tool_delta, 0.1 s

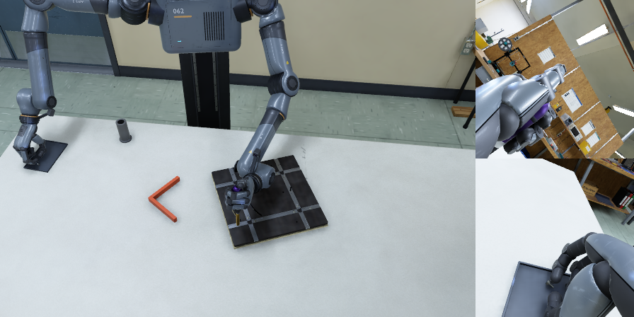R -731 1070 1007, 20 97 -12, -48 -1 -88, 2, tips 17 33 108, 25 60 109, 6 43 74, -13 40 66. L -56 895 710, -91 -28 -31, -37 24 90, 0, tips 69 -94 79, 25 -46 84, 6 -35 71, -13 -37 71. Base. Camera 1087, 0 73 69, 100 0 0

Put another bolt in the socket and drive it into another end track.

R500500500500500500501t500500500i500501500m500500500r500500500 L494501498500500499500t498499500i500501498m500498496r500499497 B500500500
